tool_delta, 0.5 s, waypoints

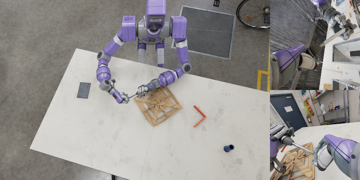R -101 1569 612, 81 57 13, 16 0 -99, 0, tips 17 40 106, 19 53 108, 7 45 65, -10 42 58. L -3 1450 570, -14 -24 -96, 72 64 -26, 0, tips 35 -63 103, 20 -37 69, 6 -36 68, -9 -33 63. Base. Camera 1689, -3 92 40, 100 3 0

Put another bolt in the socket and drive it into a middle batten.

R499500500t500503498i501498498m500500499r500500500 L500500500500500500500t499499500i502490488m500491492r500491492 B500500500
